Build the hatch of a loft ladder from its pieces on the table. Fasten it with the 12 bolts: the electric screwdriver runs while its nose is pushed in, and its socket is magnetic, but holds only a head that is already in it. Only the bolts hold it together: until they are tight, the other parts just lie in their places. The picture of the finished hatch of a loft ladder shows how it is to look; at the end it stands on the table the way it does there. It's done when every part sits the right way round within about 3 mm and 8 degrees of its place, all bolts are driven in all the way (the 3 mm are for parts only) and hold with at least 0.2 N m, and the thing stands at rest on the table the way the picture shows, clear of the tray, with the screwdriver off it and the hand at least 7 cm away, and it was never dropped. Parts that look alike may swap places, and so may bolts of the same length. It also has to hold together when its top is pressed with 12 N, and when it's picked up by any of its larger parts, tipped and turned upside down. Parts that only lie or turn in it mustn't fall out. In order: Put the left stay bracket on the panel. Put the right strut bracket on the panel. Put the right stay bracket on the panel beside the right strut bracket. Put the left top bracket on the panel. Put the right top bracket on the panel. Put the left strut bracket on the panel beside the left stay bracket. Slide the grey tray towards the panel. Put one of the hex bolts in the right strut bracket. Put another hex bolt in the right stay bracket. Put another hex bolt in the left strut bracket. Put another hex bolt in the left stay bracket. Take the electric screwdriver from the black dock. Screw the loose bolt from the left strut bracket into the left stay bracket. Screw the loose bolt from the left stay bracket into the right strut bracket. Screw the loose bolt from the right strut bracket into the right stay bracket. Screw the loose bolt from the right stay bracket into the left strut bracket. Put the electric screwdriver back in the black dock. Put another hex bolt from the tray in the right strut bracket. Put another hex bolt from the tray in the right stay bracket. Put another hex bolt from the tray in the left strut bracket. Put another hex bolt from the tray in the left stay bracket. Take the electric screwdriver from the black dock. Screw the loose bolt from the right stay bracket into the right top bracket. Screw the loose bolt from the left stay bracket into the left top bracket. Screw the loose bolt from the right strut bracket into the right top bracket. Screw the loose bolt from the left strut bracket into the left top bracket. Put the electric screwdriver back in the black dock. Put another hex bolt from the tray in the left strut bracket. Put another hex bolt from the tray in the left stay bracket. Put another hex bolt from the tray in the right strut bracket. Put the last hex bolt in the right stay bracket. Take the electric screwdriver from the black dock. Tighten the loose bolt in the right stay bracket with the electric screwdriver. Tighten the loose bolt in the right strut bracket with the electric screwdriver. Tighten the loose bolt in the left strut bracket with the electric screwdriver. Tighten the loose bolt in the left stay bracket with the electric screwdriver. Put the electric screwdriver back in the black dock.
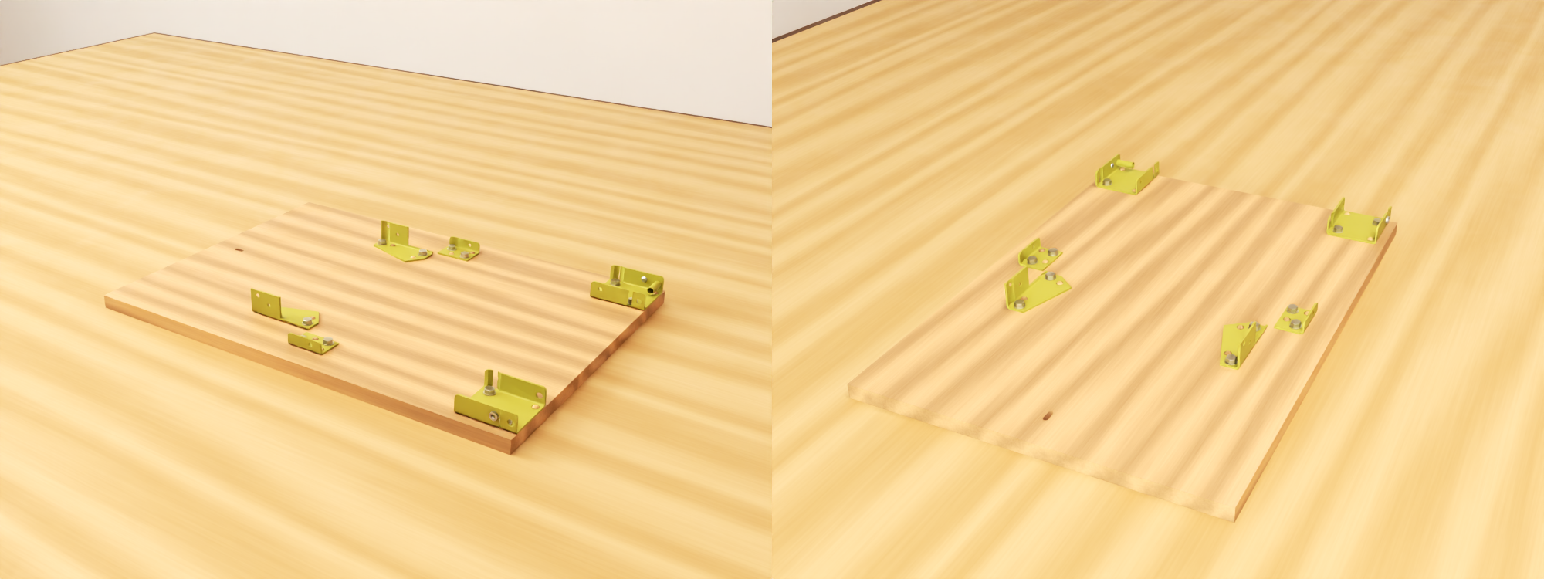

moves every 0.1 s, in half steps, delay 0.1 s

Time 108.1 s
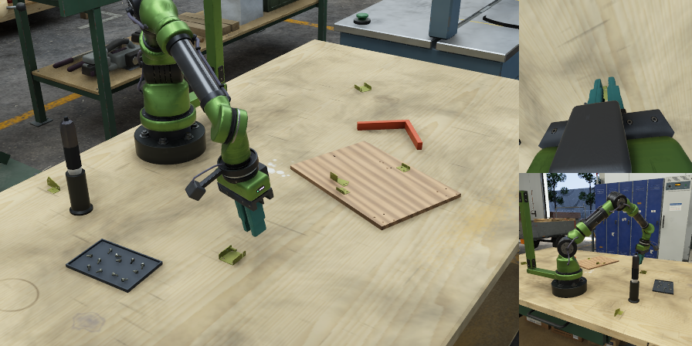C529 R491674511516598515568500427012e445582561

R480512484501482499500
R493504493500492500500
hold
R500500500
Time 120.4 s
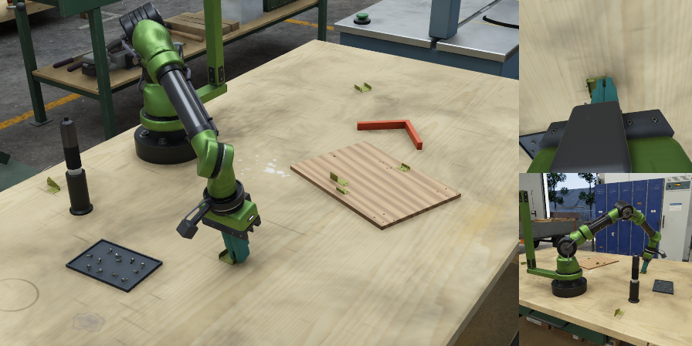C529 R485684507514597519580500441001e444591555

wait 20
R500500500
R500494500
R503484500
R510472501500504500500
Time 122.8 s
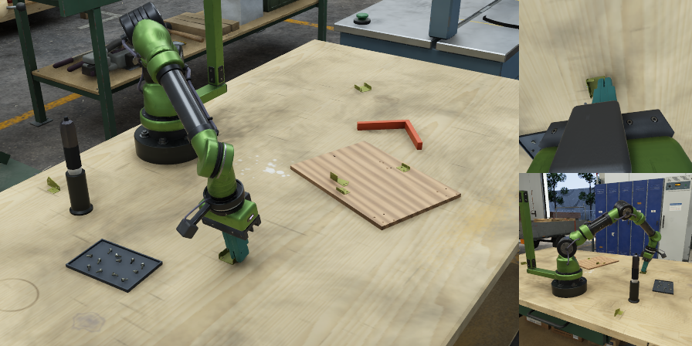C529 R485684507514597519580500441001e444591555

R520460505500510500500
R536454509500520500500
R558456514500530500500
R578466519500540500500
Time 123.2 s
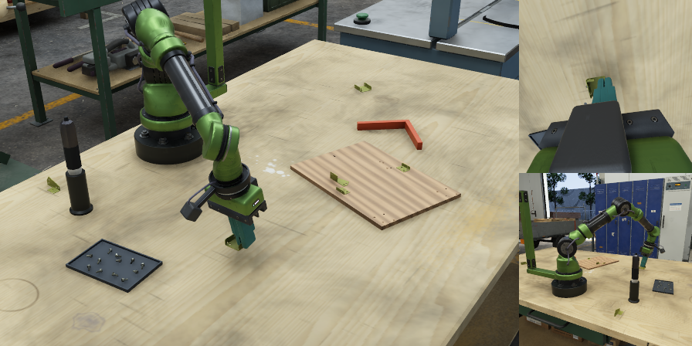C529 R489676508516597518575500434001e445586558

R588480523500546500500
R591490525500548500500
R594496528500548500500
R597498531499550499500
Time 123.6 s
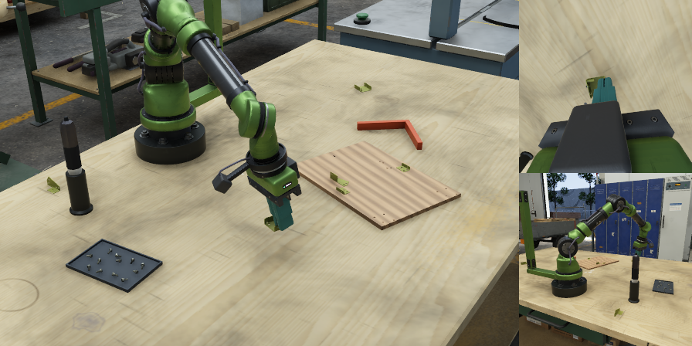C529 R508671512520597512550500413001e454583562

R596500532499550499500
R594500534500548500500
R593500535500548500500
R590502538501548499500
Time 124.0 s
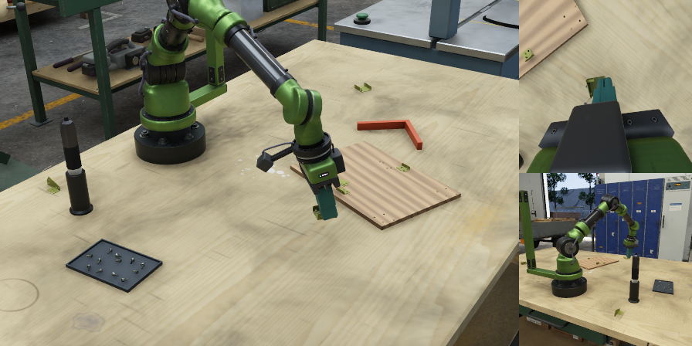C529 R529670519523597503515500401001e466581568

R589502540501548499500
R589502540499546499500
R588502541499546499500
R586502542500546500500
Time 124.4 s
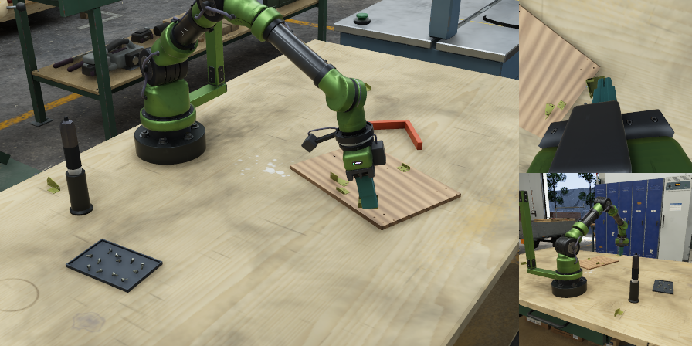C529 R549671528523597495480500402001e480583575

R585500547500546500500
R584500548500546500500
R584498551500546500500
R582502553499544499500
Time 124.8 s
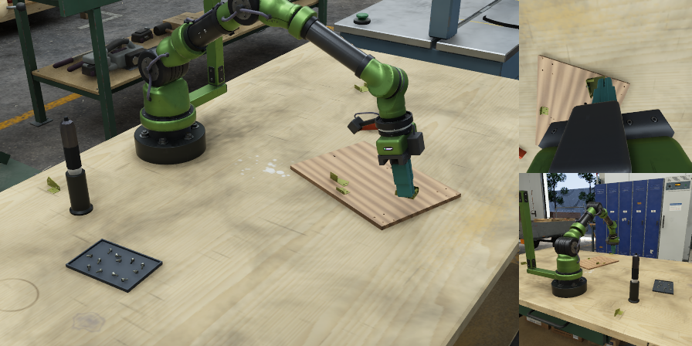C529 R568671538520597487447500415001e494589584

R582508553499544499500
R575514546501540499500
R562518539501532499500
R542516528499524499500
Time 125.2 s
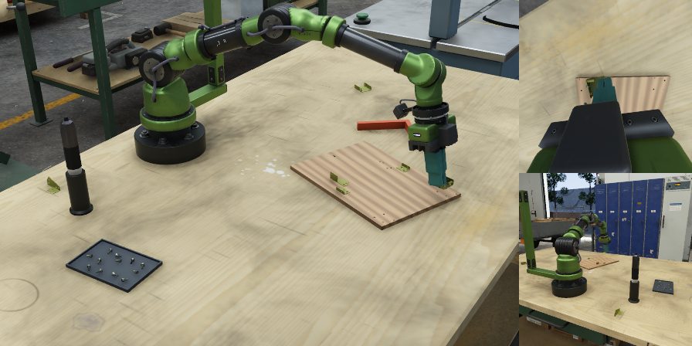C529 R586673549515597482423500437001e508604593

R522510515499512499500
R509502505500504500500
R503500500
hold
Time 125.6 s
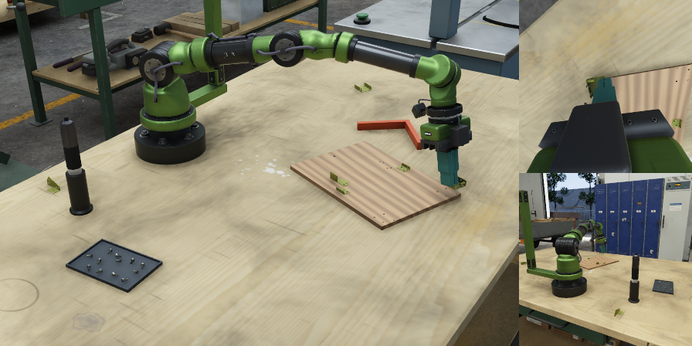C529 R591675553512597480416499446001e512615595

hold
hold
hold
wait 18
R499502501
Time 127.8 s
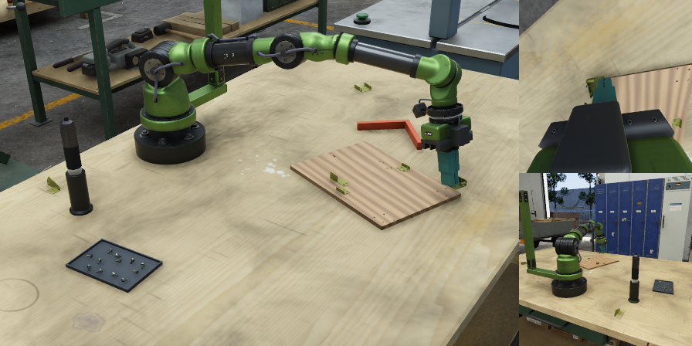C529 R591675553513597480416500446001e512616595

R496508504
R493512510
R492516512501502499500
R493518510
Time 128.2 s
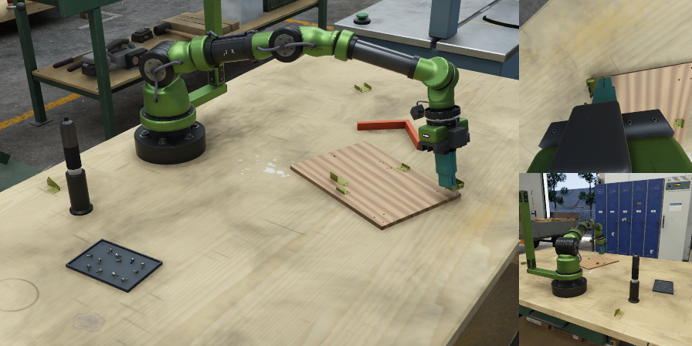C529 R590677555513597480416500446001e512612596

R496516507
R496512504
R499508501
R500506500
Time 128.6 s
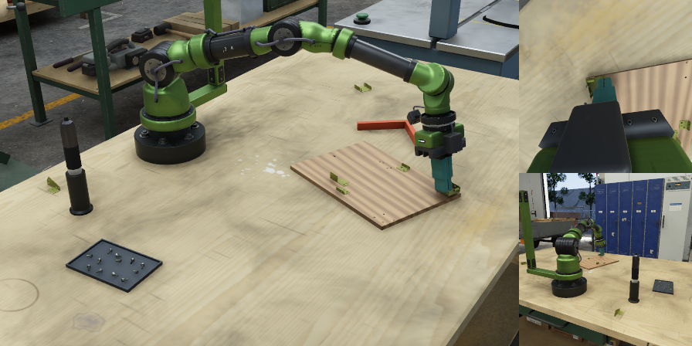C529 R589680556513597480416500447001e511609597

hold
hold
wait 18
R500502500
R500504500
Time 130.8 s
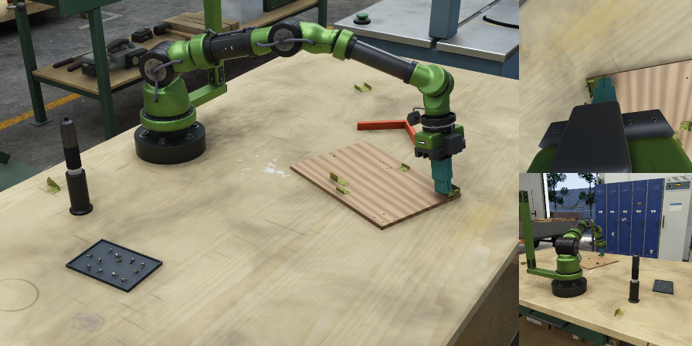C529 R589681556513597480415500447001e511610597

R500504500
R501504499
R501506499
hold
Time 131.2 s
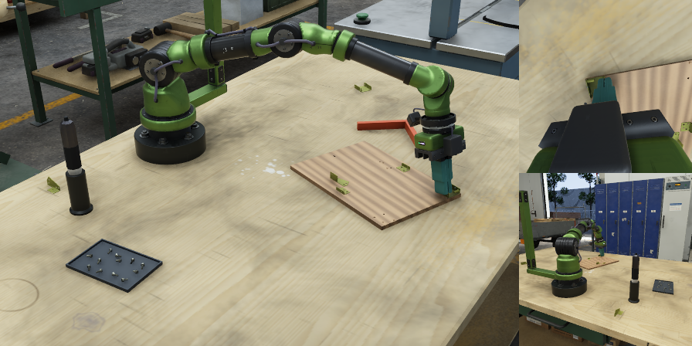C529 R589681556513597480416500446001e511610596

R501504501
R500504503
hold
R499504501
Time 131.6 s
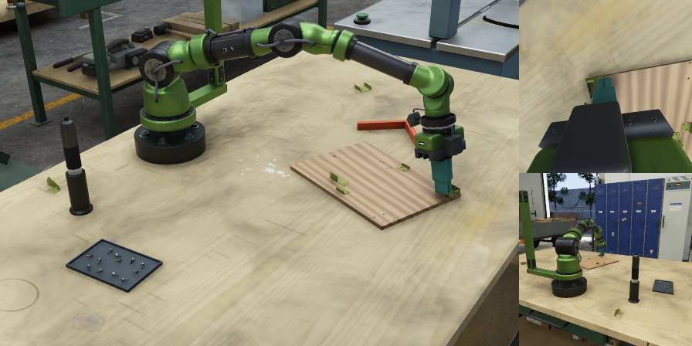C529 R590681556513597480416500446001e511610597

hold
R497504500
R499504499
hold
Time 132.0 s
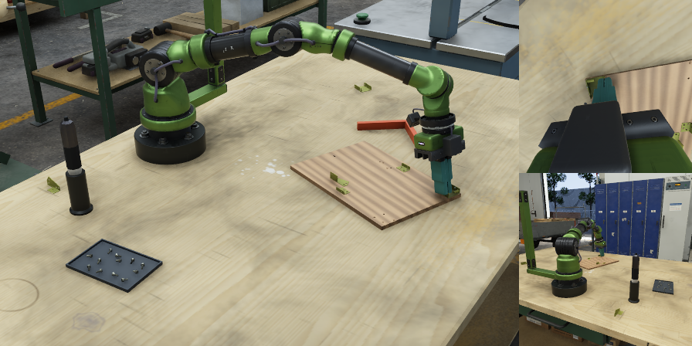C529 R589682556513597480416501446001e511609597

hold
hold
R500504500
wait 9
R501504499
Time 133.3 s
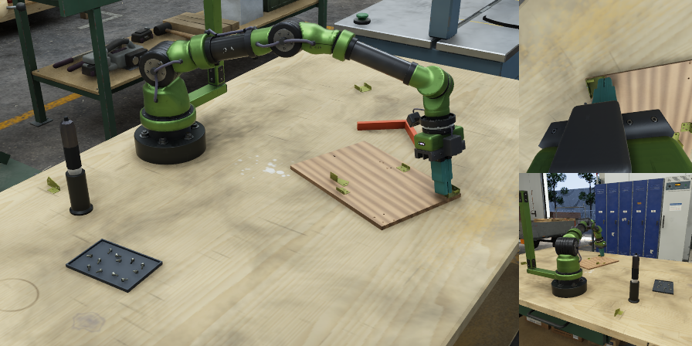C529 R589682556513597480416500446001e511610597

R503504500
R501504501
hold
R499502501
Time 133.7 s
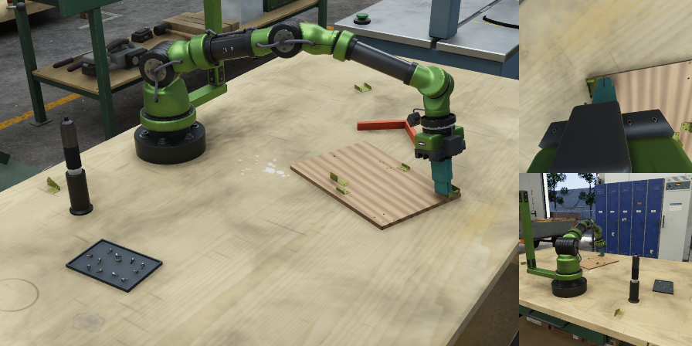C529 R589682556513597480416500446001e512610597

hold
R497504500
hold
R499504499
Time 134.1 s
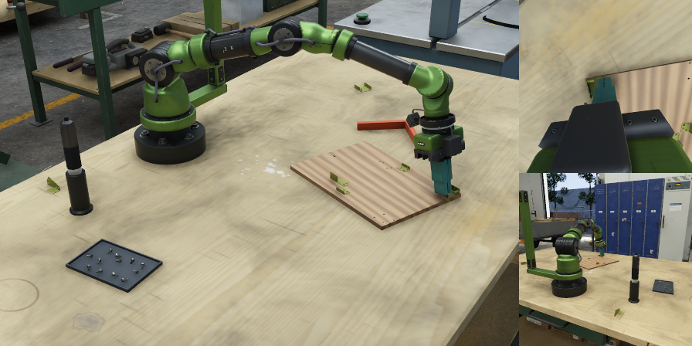C529 R589682556513597480416501446001e511609597

hold
R500502497
hold
R500502500
hold
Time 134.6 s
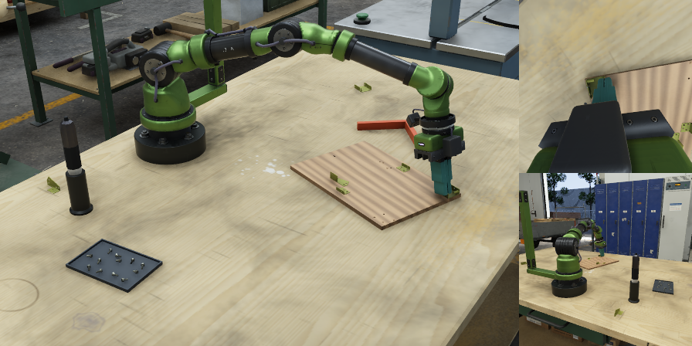C529 R589682556513597480416501446001e511610596

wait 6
R500502500500500500514
R500502500500500500510
hold
hold
hold
hold
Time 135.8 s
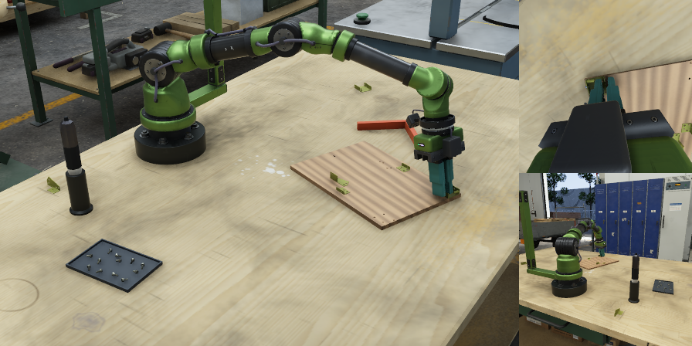C529 R589682556513597480416501446011e511610597

hold
R500498500
R500494500
R500488500
R500482500
R501476499
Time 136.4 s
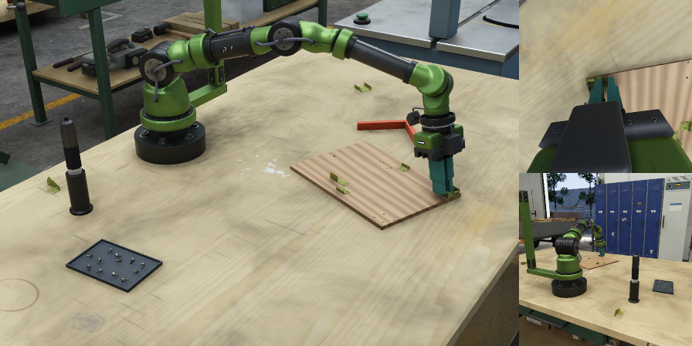C529 R589680556513597480416501446011e511609597

R501472499
R500480500
R500490500
hold
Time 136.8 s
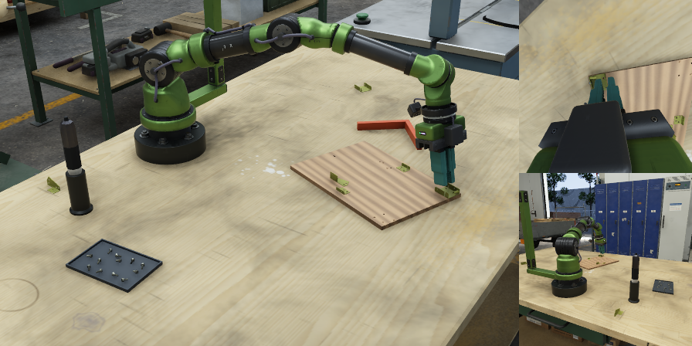C529 R589676556513597480416501446011e511608597

hold
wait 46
R499500501500500500529
R499498513500496500500
R502494530500488500500
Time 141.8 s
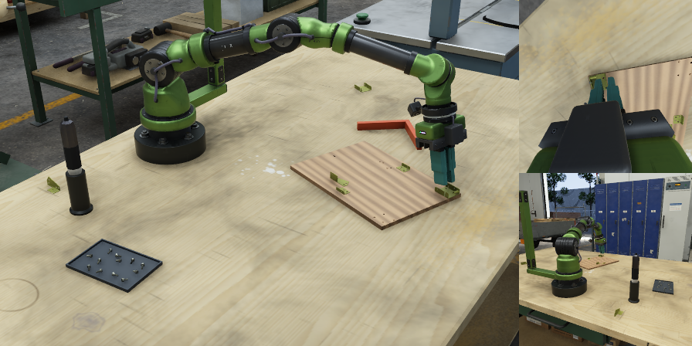C529 R589675556513597480416500446011e511607597

R505486554500478500500
R505482579500470500500
R506486596500464500500
R505494600500462503500
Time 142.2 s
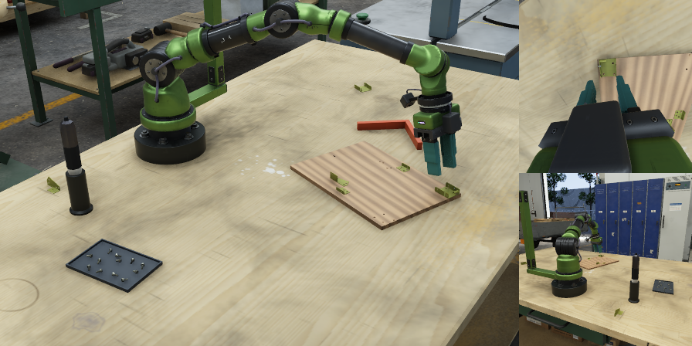C529 R590673567516597482425501434040e509599602

R503498602500460503500
R503500602500460500500
R503500602500460500500
R500502602501460501500e494484521
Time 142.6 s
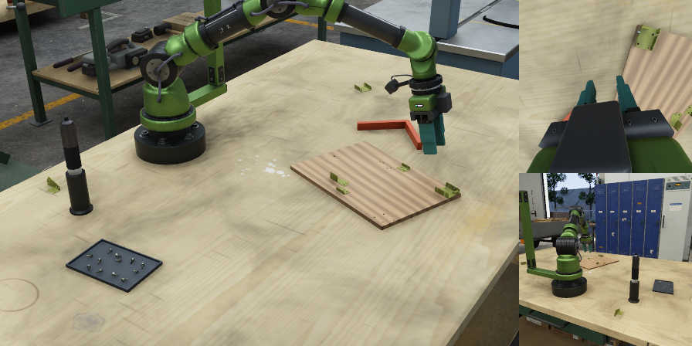C529 R591672589520597487448500415040e507592610

R498502602501462501500
R496502601500462500500
R495502599500460500500
R493502598501460501500
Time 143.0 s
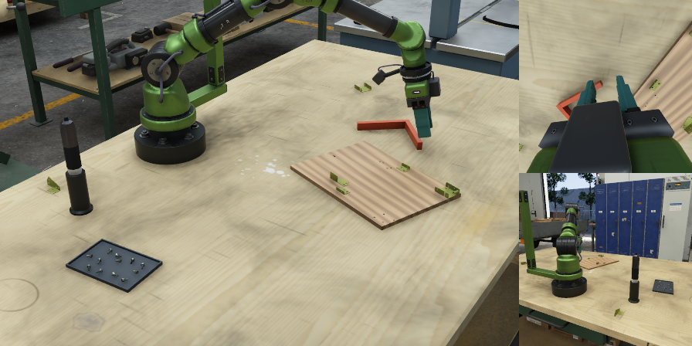C529 R591672612523597494475500403040e505588616

R492500599501462501500
R488500601500462500500
R483500600500460500500
R483500597499460501500
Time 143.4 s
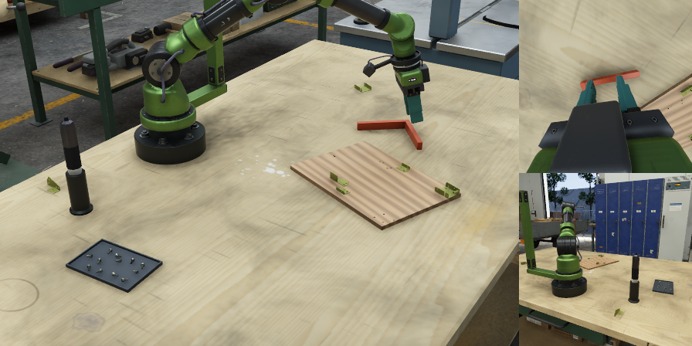C529 R589673634523597501505500400040e505587621

R483500600499460501500
R482498601501460501500
R479496601501462501500
R479496601500462500500
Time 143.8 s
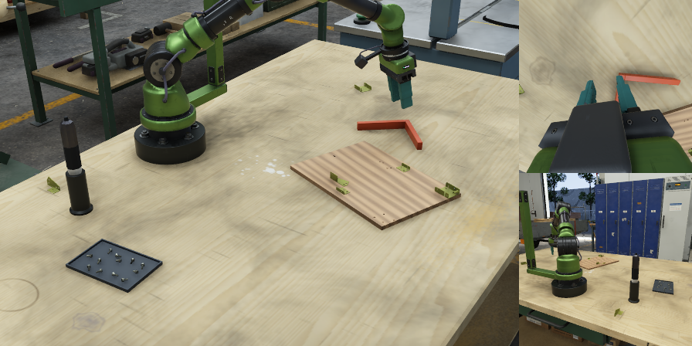C529 R585672656521598507535500406040e505588628

R476498601500460500500
R473500598500460500500
R473500596500460500500
R473500596500460500500
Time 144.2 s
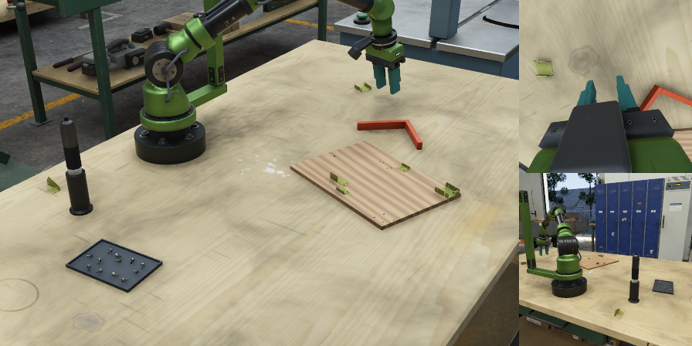C529 R580672678517598513562499421040e505590635

R471504596499460501500
R469506592499460501500
R469506580500466500500
R472506565500472500500e502522524
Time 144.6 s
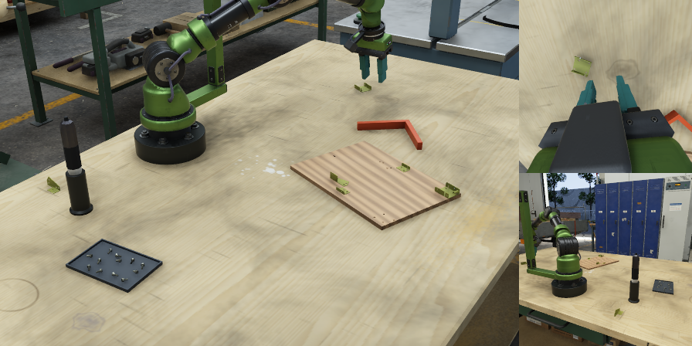C529 R573673699512598517583500444040e506596645

R483504542501482501500
R495502517
R499500504500498500500
R500498503
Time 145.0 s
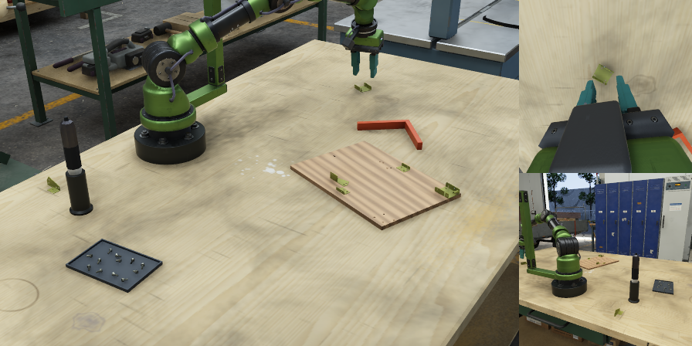C529 R569673708509598519590500456040e506600649

hold
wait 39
R500500500500500500472
R499502499500494500500
R497504500497486500500
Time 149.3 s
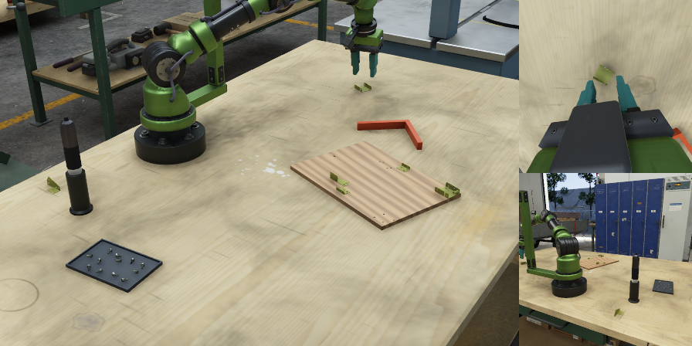C529 R569673708509598518590500456040e506600649

R496506502493472502500
R492508503489456503500
R489510503487448505500e510540515
R489510503487444502500
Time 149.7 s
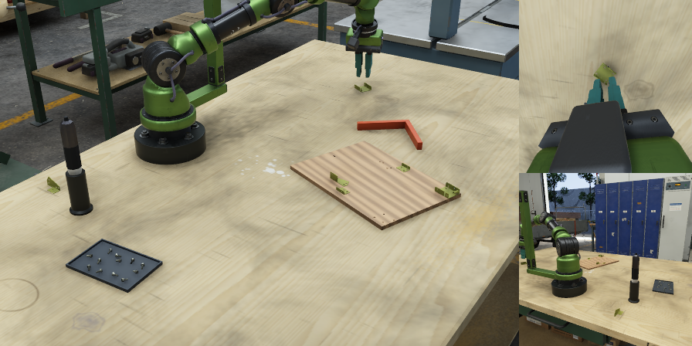C529 R568674709504599515597499476012e507603651

R490510502486442500500e502538521
R490510505486440498500
R493510502487448496500e499526518
R493508502490458496500
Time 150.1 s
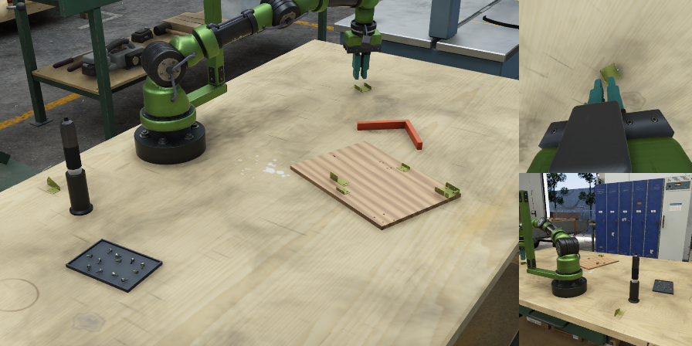C529 R566677709499600506598500520012e508611656

R494506500493472499500
R497502500497486500500
R500502500
hold
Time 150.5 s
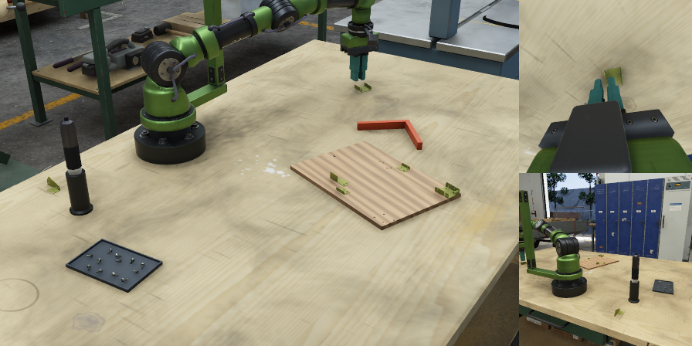C529 R565678710500600500591500541012e507614658

R500500500500500500500
hold
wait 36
R500506500
R500514500
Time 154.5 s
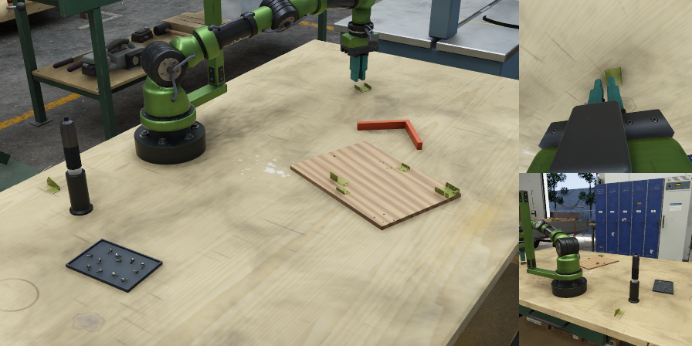C529 R565678710500600500591500541012e507614658

R500522500
R500526500
R500522500
R501518501
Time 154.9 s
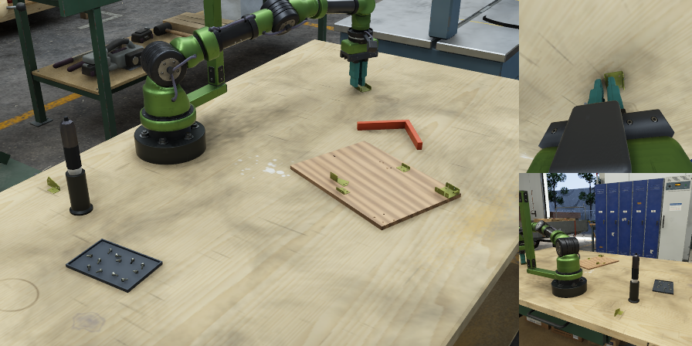C529 R565683709500600500591500541012e508615657

R500514500
R500510500
R500504500
R499504501
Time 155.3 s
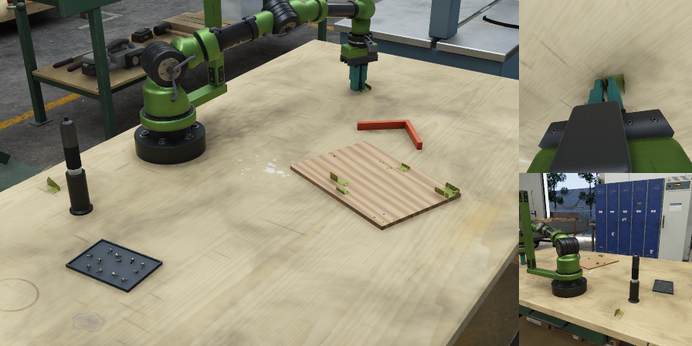C529 R565685710500600500591500541012e508617658

hold
hold
hold
R500502500500500500500
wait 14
R500500500
R500496500
R500494500
hold
